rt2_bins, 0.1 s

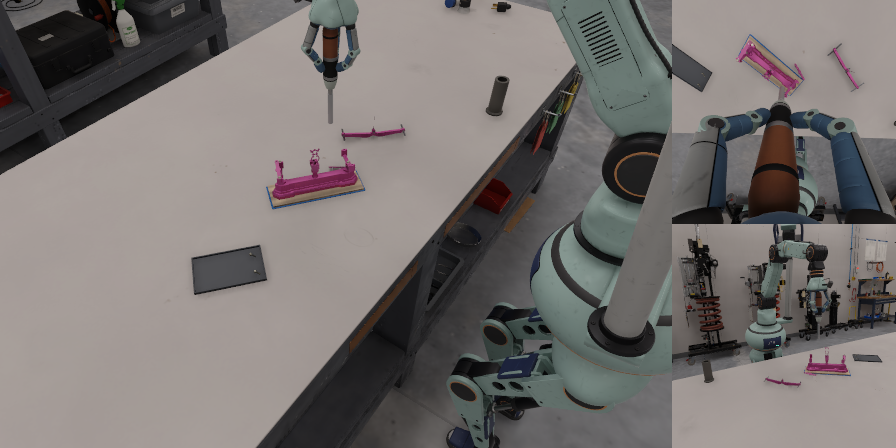R 555 47 321, 2 1 -100, -48 -88 -2, 22, tips 0 -25 145, 14 8 143, -13 8 143. Base. Camera -13 787 836, 42 -55 -73, -80 -60 -1

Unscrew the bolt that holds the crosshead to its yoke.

0 133 144 120 130 127 121 242 128 128 128 128 128 128 128 128 128 128 128 128
